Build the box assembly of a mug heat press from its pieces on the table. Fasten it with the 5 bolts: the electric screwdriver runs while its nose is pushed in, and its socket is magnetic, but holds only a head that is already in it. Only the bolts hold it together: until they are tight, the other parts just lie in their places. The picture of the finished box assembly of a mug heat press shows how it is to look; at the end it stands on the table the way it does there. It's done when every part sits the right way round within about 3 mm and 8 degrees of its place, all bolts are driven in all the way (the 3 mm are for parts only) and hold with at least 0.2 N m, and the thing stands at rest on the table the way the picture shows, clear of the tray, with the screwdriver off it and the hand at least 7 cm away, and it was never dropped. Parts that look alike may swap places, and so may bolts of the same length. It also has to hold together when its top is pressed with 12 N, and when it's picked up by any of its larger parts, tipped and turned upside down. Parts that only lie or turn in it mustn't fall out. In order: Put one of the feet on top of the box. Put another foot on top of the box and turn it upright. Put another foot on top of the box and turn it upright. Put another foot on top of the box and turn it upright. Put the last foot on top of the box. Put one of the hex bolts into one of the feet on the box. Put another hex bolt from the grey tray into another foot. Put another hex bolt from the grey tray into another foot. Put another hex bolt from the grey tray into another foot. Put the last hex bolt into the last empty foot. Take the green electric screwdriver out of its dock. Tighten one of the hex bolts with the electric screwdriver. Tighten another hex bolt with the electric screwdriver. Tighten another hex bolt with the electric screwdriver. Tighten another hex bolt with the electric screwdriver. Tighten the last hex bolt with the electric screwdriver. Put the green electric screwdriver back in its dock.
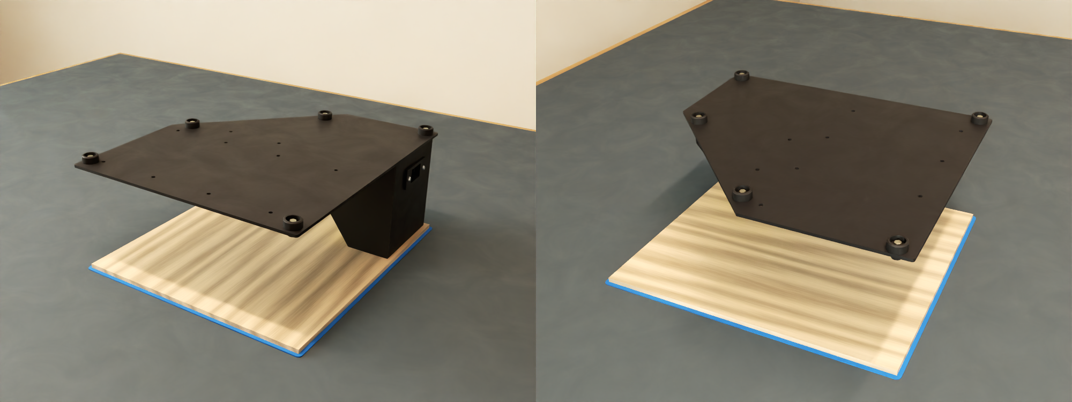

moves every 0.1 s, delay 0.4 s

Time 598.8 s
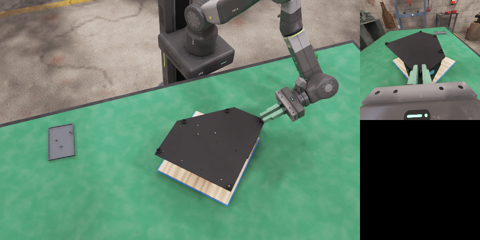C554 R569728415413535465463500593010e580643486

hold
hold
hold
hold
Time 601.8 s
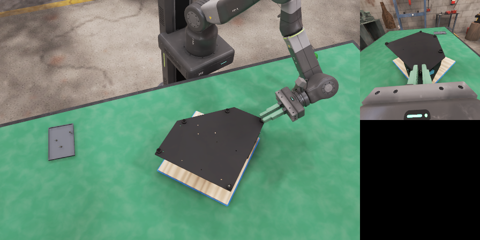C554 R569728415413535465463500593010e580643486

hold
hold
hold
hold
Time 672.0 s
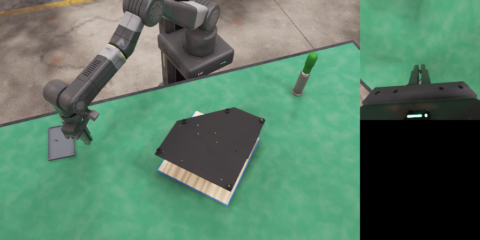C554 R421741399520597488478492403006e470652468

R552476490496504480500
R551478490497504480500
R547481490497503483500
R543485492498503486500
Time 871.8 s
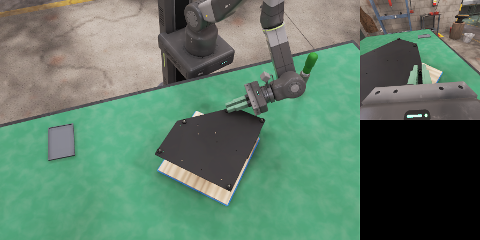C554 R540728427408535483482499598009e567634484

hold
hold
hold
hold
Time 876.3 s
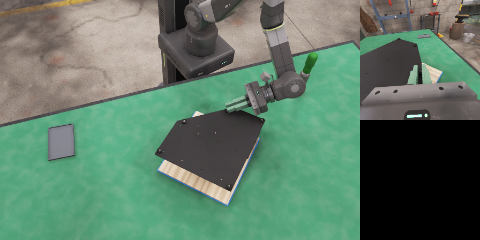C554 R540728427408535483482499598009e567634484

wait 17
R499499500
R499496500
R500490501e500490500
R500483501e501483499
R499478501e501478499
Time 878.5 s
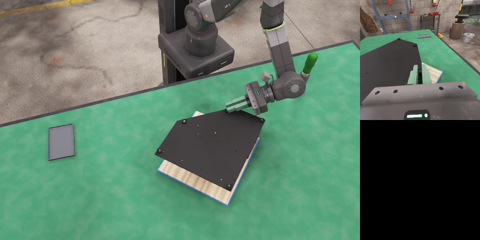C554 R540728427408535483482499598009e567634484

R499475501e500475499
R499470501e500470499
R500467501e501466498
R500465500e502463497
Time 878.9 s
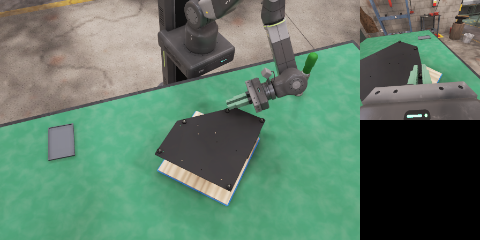C554 R540722426408535483482499598009e567630485

R500464500e504460495
R499465501e506458493
R499467501e508457490
R499470501e509458488
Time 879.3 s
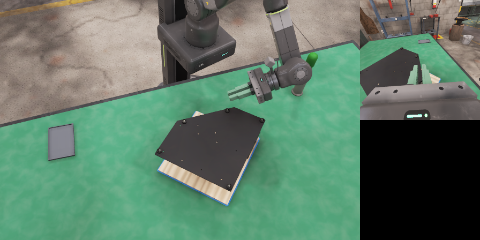C554 R540707426408535483482499598009e566616486

R499474501e510460486
R499479501e511464486
R499485501e512469485
R500491501e511477486
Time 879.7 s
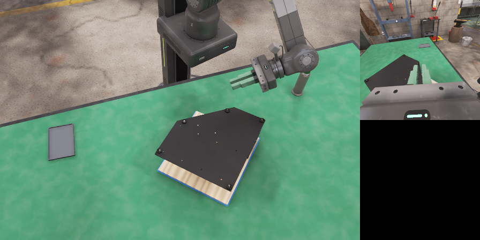C554 R540693426408535483482499598009e564604488

Re509484488
Re507491492
hold
hold
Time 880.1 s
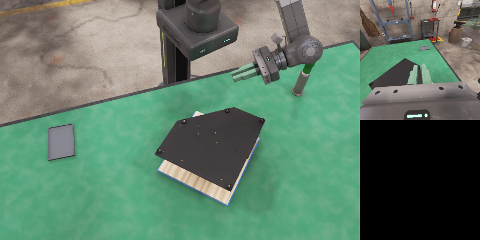C554 R540687426408535483482499598009e565596486

hold
R499498501
hold
hold
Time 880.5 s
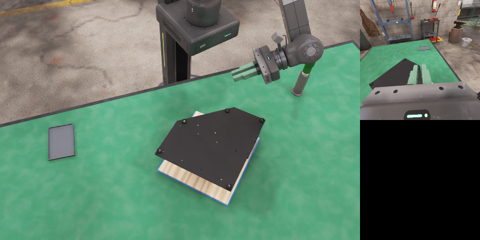C554 R540687426408535483482499598009e567594484

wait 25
R501494501
R504489502500500499540
R514487508500500498540
R526488515500500496540
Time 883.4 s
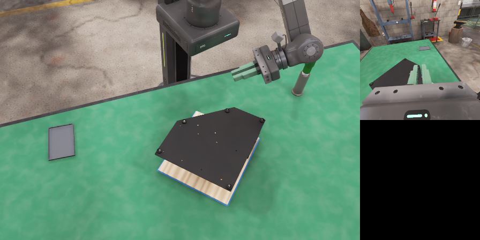C554 R540687426408535483482499598009e567593484

R538495523501500489540
R544505527503500482540
R546511529503500479532
R546514529503500477500
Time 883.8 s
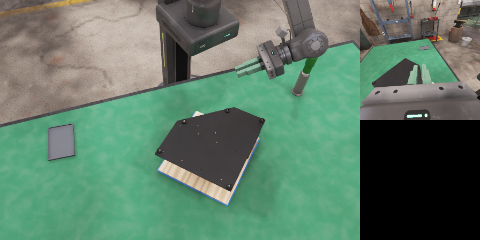C554 R546682429409538483482500598009e568590490

R547514529504499476500
R547514529504499476500
R548515530504500476500
R548514530505500476500
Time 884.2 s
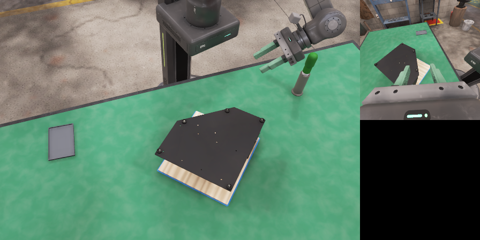C554 R563685440421559484482501598061e569586499

R548513530505500476500
R547512530505500476500
R548512530505500476500
R548511530505501476500
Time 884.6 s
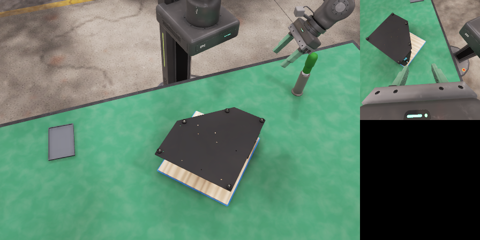C554 R586692454449585489481502598060e568581510

R544510528505501479500
R538509524504501483500
R531509519503500488500
R522509515502500493500
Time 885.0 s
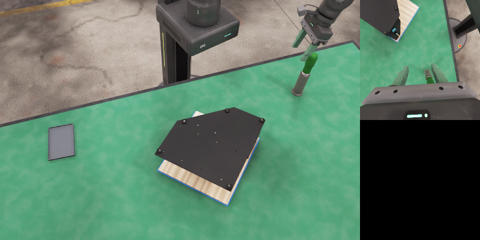C554 R607697467481598495481501598060e567578516

R513508509
R505506504
R501503502
R499501501
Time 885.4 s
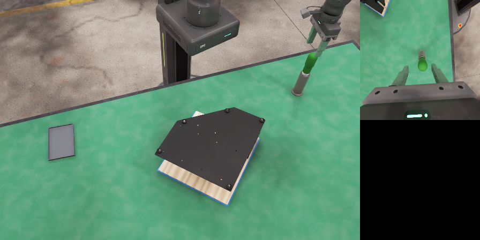C554 R620701475498600499482500598060e569578518

hold
hold
hold
hold
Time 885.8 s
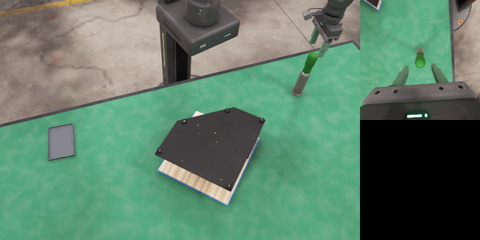C554 R622703476499600500482500598060e571580519

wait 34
R499501500500500499492
R499506501
R499514501
R500524501
R499529501
R499528501
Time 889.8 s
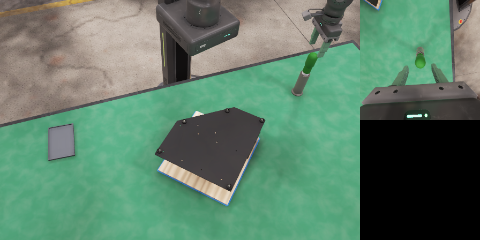C554 R622705476500600500482500598052e572580518

R499524500
R499520500
R498514500
R498508501
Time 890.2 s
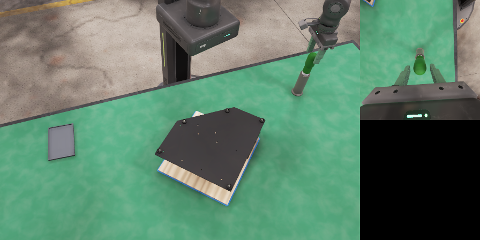C554 R622716477499600500482500598052e579585515

R499504501
hold
hold
R499499500500500500460
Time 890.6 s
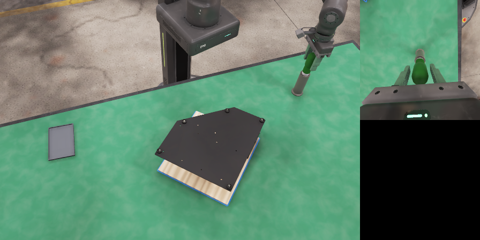C554 R622723477500600500482500598052e583589513

R498499500500500500460
R498499500500500500460
R499499501500500500460
R499499501500500500490
R499499501500500500490
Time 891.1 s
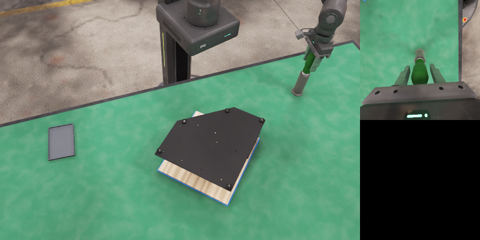C554 R623723477500600500482500598052e583589513

R499499501500500500490
hold
hold
hold
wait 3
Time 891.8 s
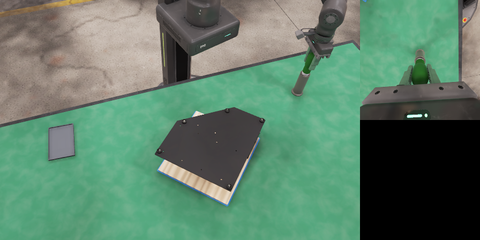C554 R622723477499600500482500598036e583589513

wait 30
R499495501
R499490501
R499479500
R499468500
R499458500
R498451501
R498448500
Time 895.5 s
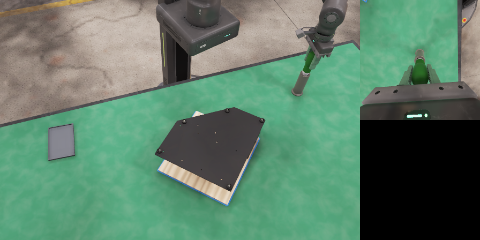C554 R622722477499600500482500598036e582588514

R497448498
R489456488
R479466477
R471478467
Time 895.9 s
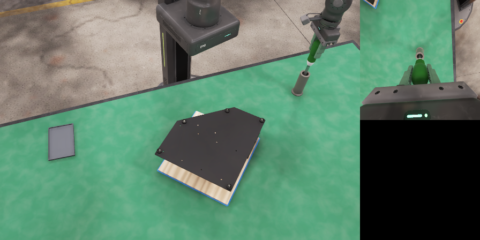C554 R622705477499600500482500598036e572580518

R467487463
R466494462
R466498462
R466499462
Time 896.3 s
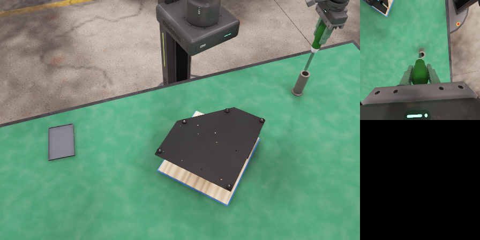C554 R618687472499600500482500598036e561574521

R466499462
R466498462
R466499463
R466499463
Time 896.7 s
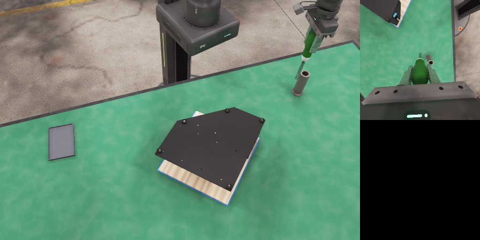C554 R604684455499600500482499598036e555574515

R467499463
R469499465
R473499468
R477499474
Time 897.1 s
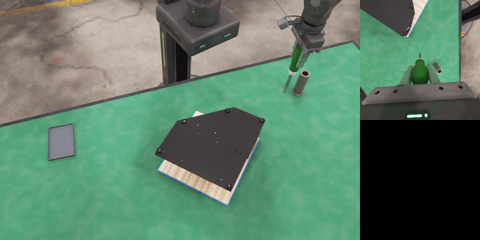C554 R590684439499600500482499598036e552575507

R482499481
R487498487
R492498492
hold
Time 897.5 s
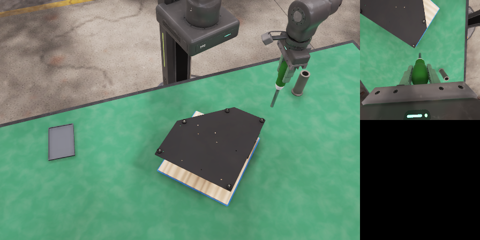C554 R576684422499600501482499598036e549578496

R499498500
hold
hold
hold
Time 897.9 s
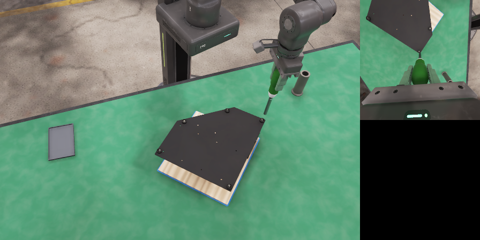C554 R571684417499600500482499598036e548579494

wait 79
R499501501
R498504500
R497506500
R497508500
R498508500
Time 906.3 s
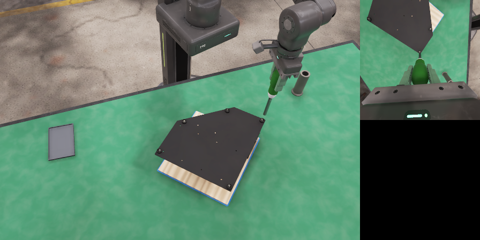C554 R571684416499600500482500598036e547579494

R499507501
R499505501
R499503501
hold
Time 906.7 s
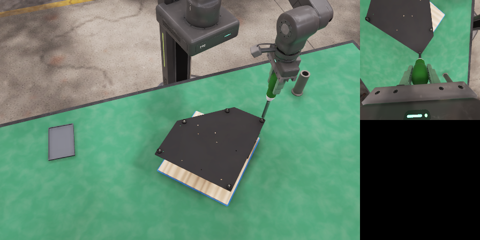C554 R570688416499600500482500598036e548580492

hold
hold
hold
hold
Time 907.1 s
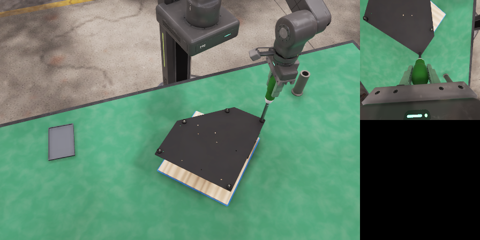C554 R570690416499600500482500598036e548581491

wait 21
R500499501
R500500501
R500501501
R500502501
R500502501500505500500
R500501501500513500500
R500500501499518500500
R500500501499520500500
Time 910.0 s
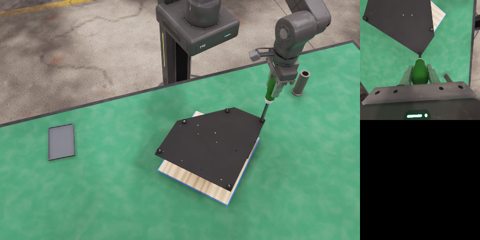C554 R570691416499600500482500598036e549581491

R499500501500520500500
R499501501500520500500
R499500501499519500500
R499500501499519500500
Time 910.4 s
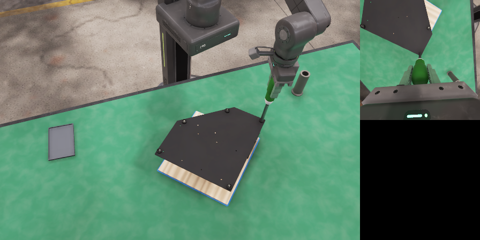C554 R570691416499600500498500600036e549582490

R500500501500519500500
R500500500500520500500
R500500501499520500500
R499500501499519500500
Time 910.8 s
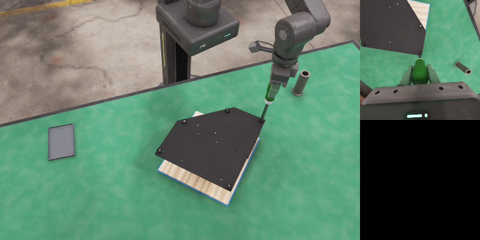C554 R570691416499600500531500595036e549582490

R499500501499519500500
R499500500500520500500
R499500501500520500500
R499500501499519500500
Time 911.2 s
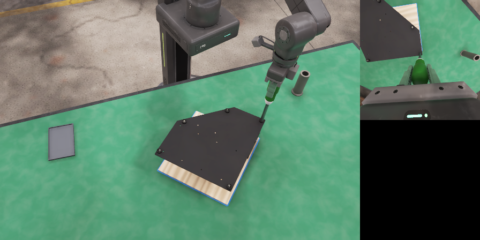C554 R570691416499600500557500582036e549582490

R499500501499514500500
hold
hold
hold
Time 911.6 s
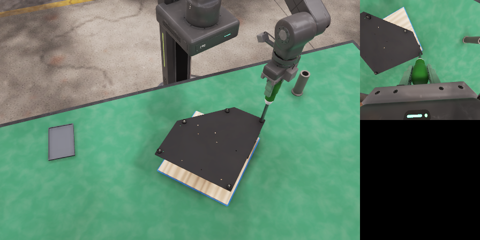C554 R570691416499600501576500565036e549582490

hold
hold
hold
hold
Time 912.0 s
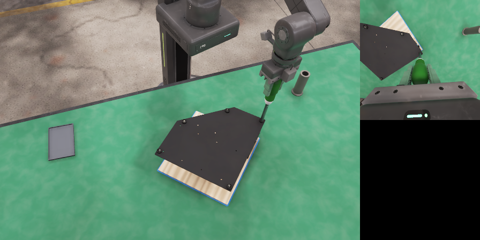C554 R570691416500600501584500555036e549582490

hold
hold
hold
hold
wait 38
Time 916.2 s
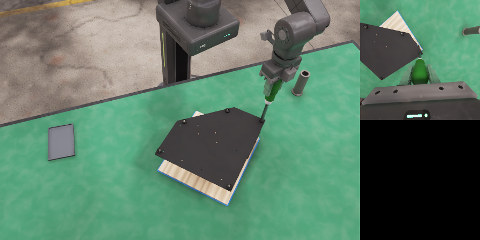C554 R570691416500600501584500555036e549582490

hold
hold
hold
hold
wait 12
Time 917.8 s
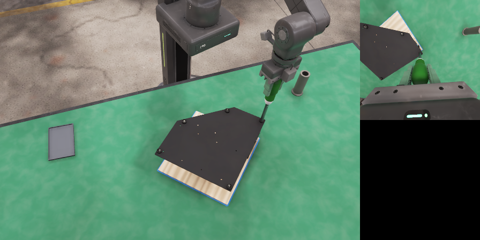C554 R570691416500600501584500555036e549582490

hold
hold
hold
hold
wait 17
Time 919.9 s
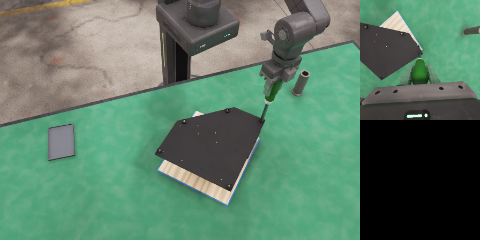C554 R570691416500600501584500555036e549582490

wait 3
R500501501
R500502501
R500504501
R499504501
R499504501
R499504501
R500505500
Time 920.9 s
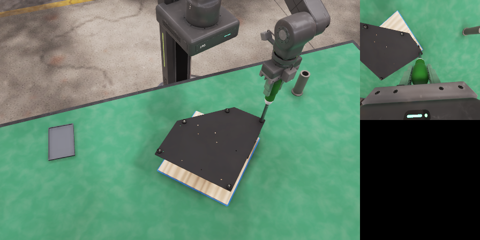C554 R570692416499600501584500555036e549582490

hold
R500505501
hold
R499505501
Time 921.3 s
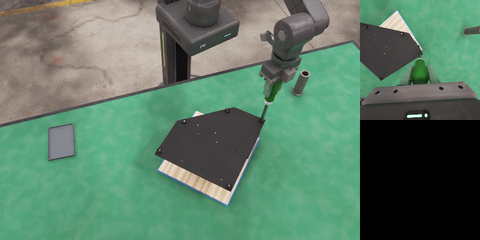C554 R570692416500600500583500555036e549582490

hold
R500506500
hold
hold
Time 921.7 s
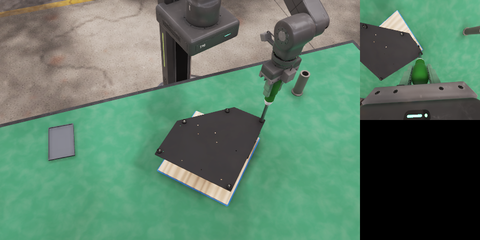C554 R570693416500600500583500555036e549582490

R499505501
hold
R499506501
hold
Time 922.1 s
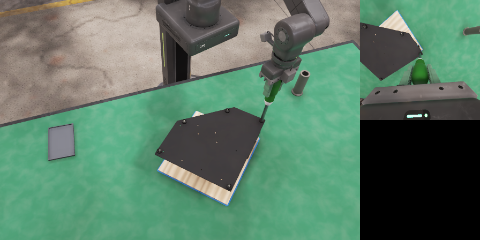C554 R570693416499600501583500555036e549582489

hold
hold
hold
hold
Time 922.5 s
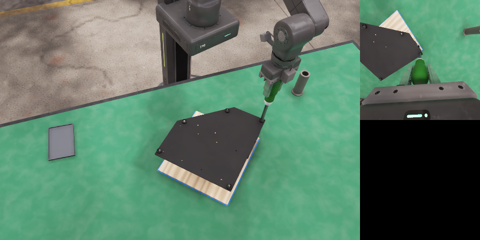C554 R570693416500600500583500555036e549582490

R500506500
hold
hold
hold
